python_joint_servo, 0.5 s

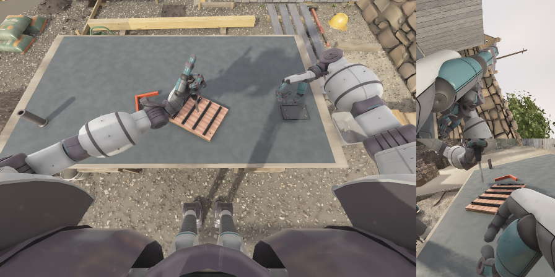R joints 51 46 -37 64 114 -106 -55, 559 -369 118, -68 27 -69, 24 96 15, 0, tips 24 44 133, 27 73 136, 9 54 93. L joints 38 50 -61 115 31 30 117, 502 -4 318, -22 -89 41, -97 23 -4, 0, tips 85 -118 98, 32 -45 82, 7 -42 72. Torso joints 534. Base. Head 0 68. Camera 130 0 725, 38 0 -93, 0 -100 0
right.servo_j([0.884, 0.803, -0.651, 1.117, 1.995, -1.846, -0.957])
right.gripper.move(0.000)
right.move_thumb(0.024, 0.044, 0.133)
right.move_index(0.027, 0.073, 0.136)
right.move_middle(0.009, 0.054, 0.093)
left.servo_j([0.671, 0.880, -1.072, 2.004, 0.536, 0.518, 2.048])
left.gripper.move(0.000)
left.move_thumb(0.085, -0.118, 0.098)
left.move_index(0.032, -0.045, 0.082)
left.move_middle(0.007, -0.042, 0.072)
torso.move(0.534)
base.move(0.000, 0.000, 0.000)
head.move(0.002, 1.185)

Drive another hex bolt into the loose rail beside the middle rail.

right.servo_j([0.993, 0.847, -0.809, 1.070, 1.895, -1.898, -1.360])
right.move_index(0.027, 0.072, 0.135)
right.move_middle(0.009, 0.054, 0.092)
left.servo_j([0.629, 0.955, -1.067, 1.995, 0.514, 0.577, 2.019])
left.move_thumb(0.083, -0.118, 0.098)
left.move_index(0.031, -0.048, 0.079)
left.move_middle(0.007, -0.046, 0.070)
